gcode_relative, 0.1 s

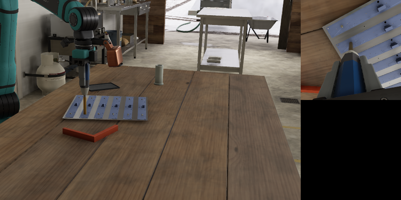R 531 -496 136, 0 -1 -100, 25 97 -1, 31. Base. Camera 712 -1942 502, 4 96 -29, 100 -3 3

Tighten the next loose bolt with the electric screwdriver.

G91 G1 X0.0 Y0.0 Z0.0 A0.0 B0.0 C0.0 S0.0
